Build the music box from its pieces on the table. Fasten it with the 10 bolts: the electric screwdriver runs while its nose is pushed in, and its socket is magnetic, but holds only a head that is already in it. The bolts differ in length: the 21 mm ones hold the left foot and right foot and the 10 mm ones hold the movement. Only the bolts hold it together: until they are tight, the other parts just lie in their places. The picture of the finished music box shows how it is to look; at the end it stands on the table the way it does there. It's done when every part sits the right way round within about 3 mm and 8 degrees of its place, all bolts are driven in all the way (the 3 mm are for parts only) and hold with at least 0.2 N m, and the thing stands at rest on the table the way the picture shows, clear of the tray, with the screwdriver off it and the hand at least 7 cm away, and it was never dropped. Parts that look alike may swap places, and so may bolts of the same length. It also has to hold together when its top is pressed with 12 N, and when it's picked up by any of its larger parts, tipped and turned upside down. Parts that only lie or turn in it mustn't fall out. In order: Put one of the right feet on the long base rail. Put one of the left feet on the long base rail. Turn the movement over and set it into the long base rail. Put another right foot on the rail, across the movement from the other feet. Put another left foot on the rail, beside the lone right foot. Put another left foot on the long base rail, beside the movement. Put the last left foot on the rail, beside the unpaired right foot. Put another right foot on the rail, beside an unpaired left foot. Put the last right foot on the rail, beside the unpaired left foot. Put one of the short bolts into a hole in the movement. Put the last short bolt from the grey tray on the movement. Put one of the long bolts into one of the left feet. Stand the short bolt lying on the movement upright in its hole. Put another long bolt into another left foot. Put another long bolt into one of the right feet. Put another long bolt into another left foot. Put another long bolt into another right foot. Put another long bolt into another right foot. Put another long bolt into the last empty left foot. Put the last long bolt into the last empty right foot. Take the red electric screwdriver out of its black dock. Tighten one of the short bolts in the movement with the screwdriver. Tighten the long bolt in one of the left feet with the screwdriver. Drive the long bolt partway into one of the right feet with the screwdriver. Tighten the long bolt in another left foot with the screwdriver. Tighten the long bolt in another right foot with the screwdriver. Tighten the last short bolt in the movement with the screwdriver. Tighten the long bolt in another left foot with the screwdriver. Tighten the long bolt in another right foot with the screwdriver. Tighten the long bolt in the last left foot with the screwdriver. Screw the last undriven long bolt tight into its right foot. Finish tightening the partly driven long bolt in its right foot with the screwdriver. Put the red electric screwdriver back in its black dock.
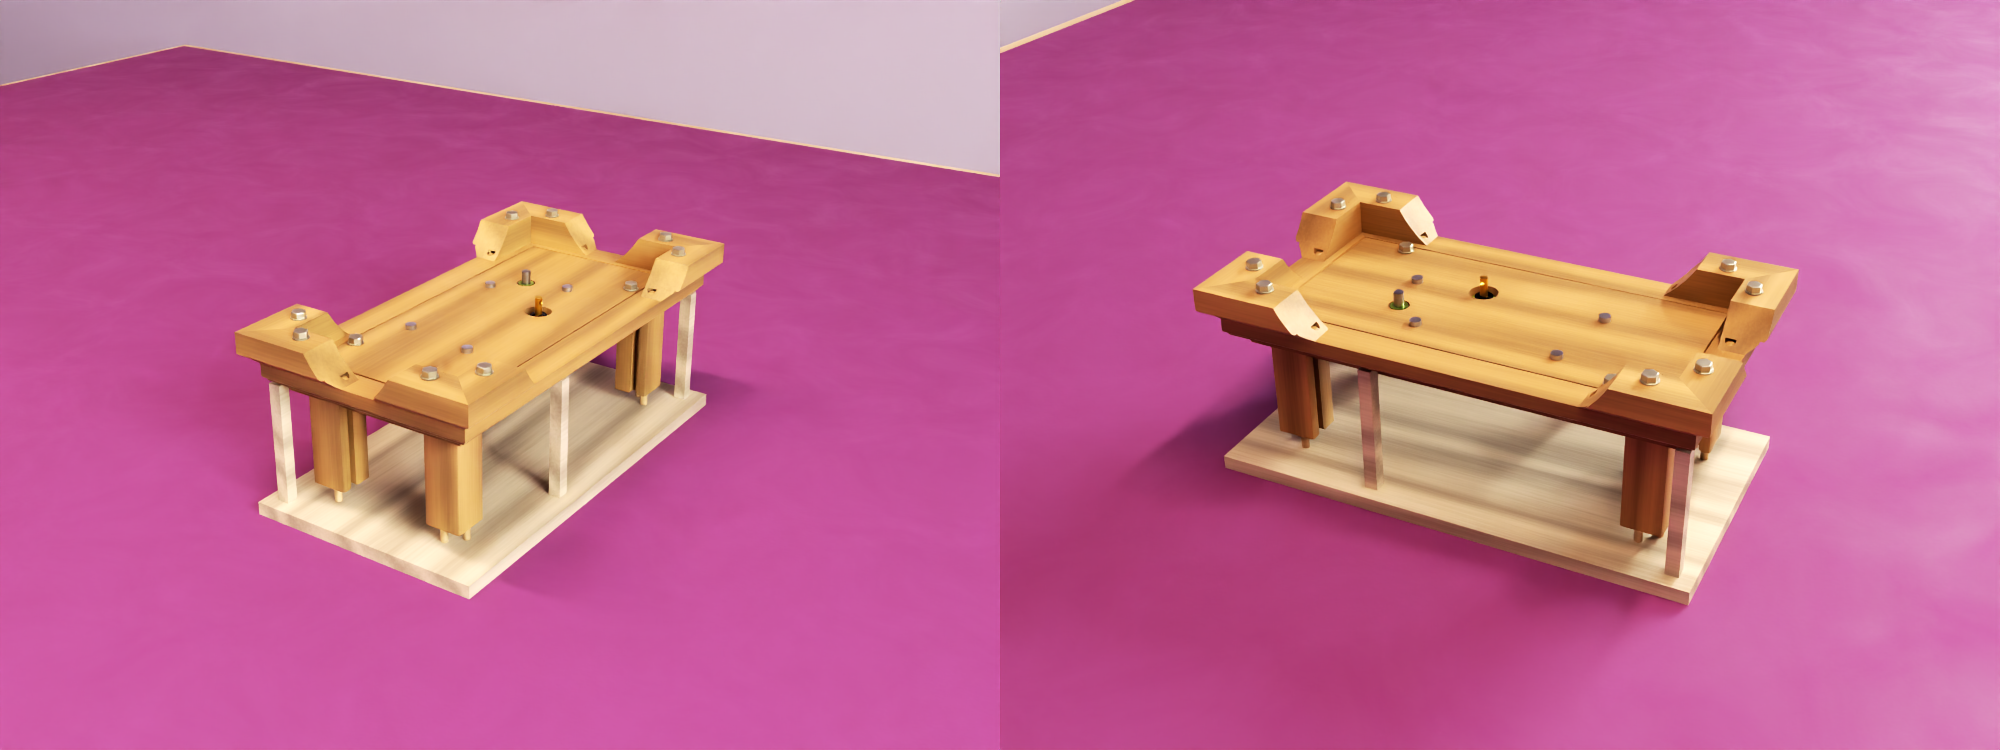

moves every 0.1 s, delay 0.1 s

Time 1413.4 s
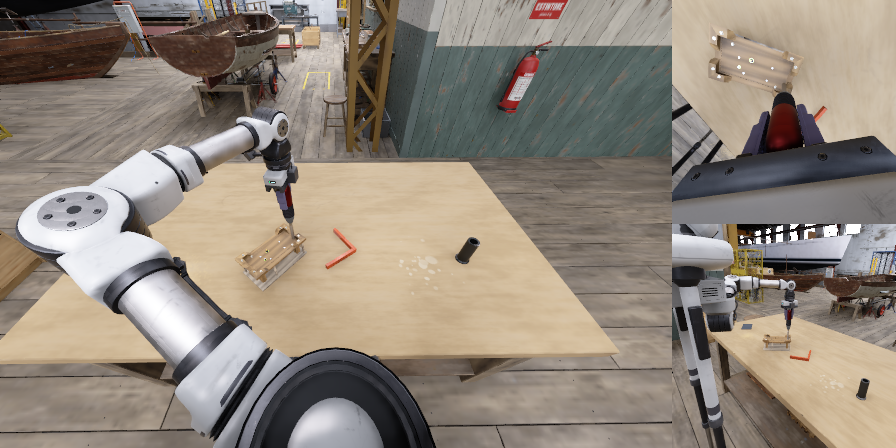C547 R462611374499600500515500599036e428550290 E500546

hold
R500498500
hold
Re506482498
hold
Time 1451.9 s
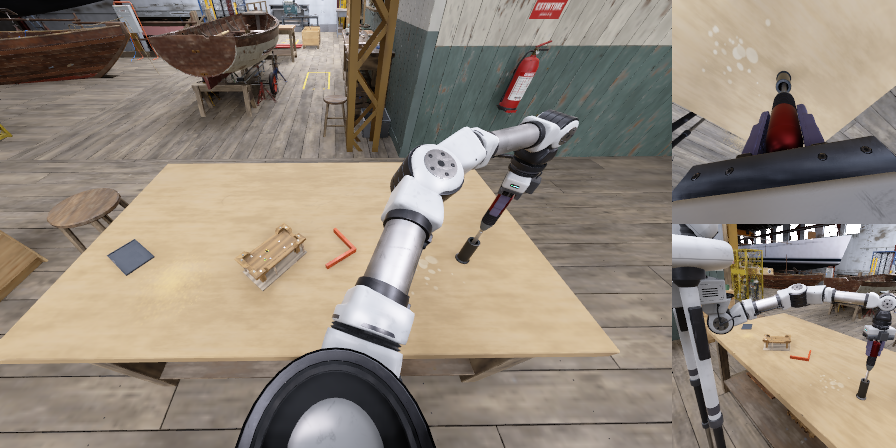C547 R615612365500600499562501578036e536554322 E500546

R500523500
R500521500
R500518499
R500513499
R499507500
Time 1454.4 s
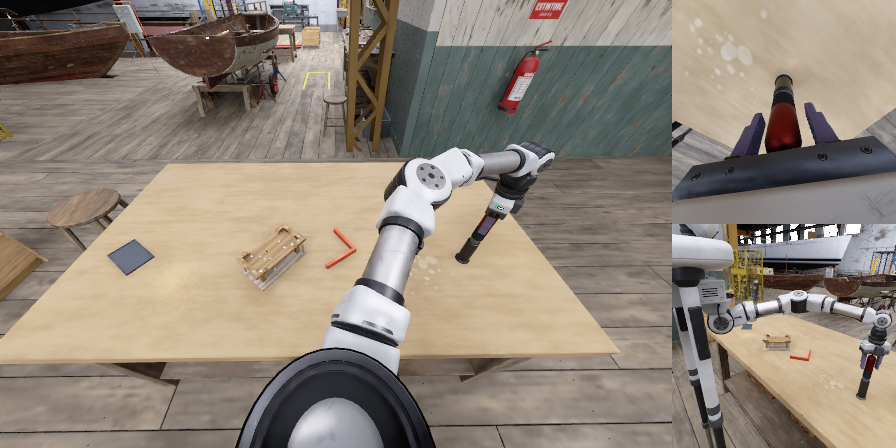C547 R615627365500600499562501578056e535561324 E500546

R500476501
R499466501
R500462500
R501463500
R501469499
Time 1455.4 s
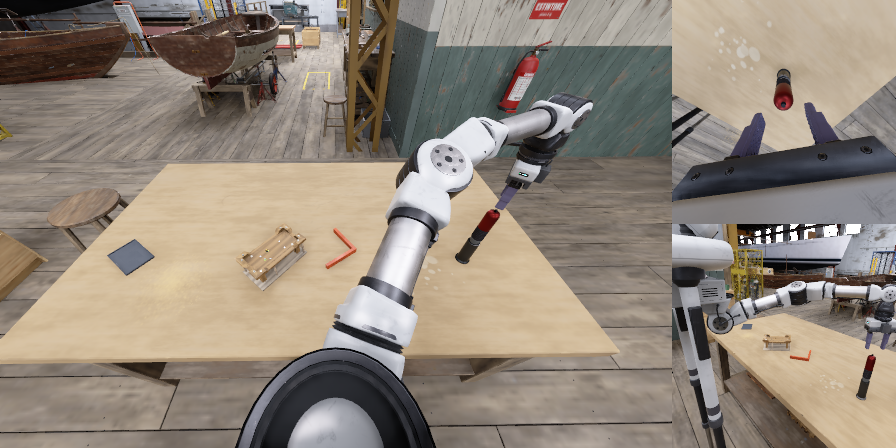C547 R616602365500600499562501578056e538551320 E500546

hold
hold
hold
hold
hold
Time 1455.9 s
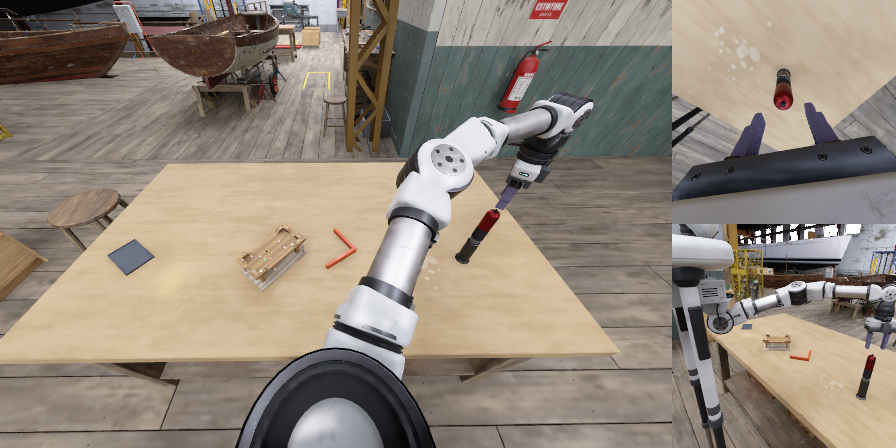C547 R616602365500600499562501578056e538551320 E500546

hold
hold
hold
hold
hold
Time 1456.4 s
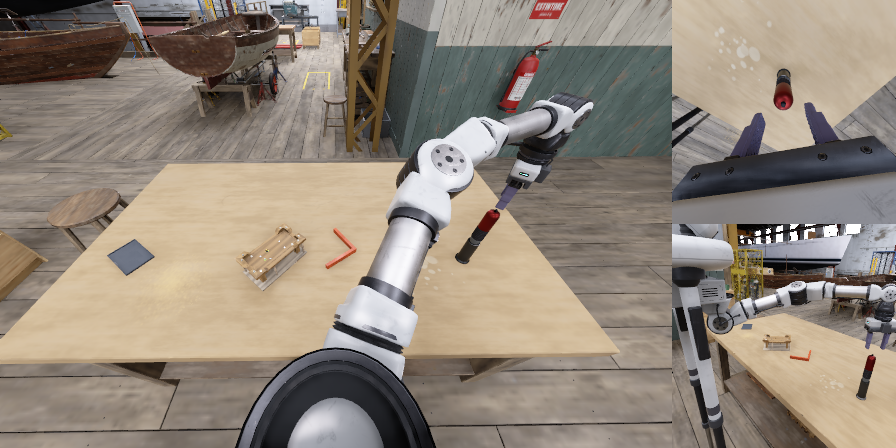C547 R616602365500600499562501578056e538551320 E500546

done
